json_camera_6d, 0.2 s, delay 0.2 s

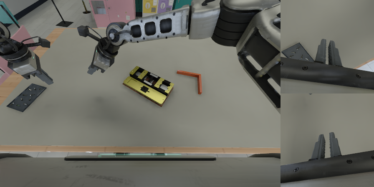R -212 -103 437, -71 39 59, -7 -87 49, 12. L -395 -56 437, 1 54 84, 55 70 -45, 8. Base. Head 0 57. Camera 446, 0 -55 -84
{"right": {"position": [-0.212, -0.103, 0.437], "rotation": [-0.706, -0.304, -0.640, -0.068, -0.870, 0.488], "gripper": 0.012}, "left": {"position": [-0.395, -0.056, 0.437], "rotation": [0.833, -0.468, 0.294, 0.553, 0.699, -0.454], "gripper": 0.008}, "base": [0.000, 0.000, 0.000], "head": [0.000, 0.994]}

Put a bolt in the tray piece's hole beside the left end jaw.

{"right": {"position": [-0.226, -0.105, 0.443], "rotation": [-0.741, -0.369, -0.561, 0.000, -0.836, 0.549], "gripper": 0.012}, "left": {"position": [-0.489, -0.051, 0.430], "rotation": [0.990, -0.120, 0.072, 0.140, 0.832, -0.536], "gripper": 0.009}, "base": [0.000, 0.000, 0.000], "head": [0.000, 0.994]}
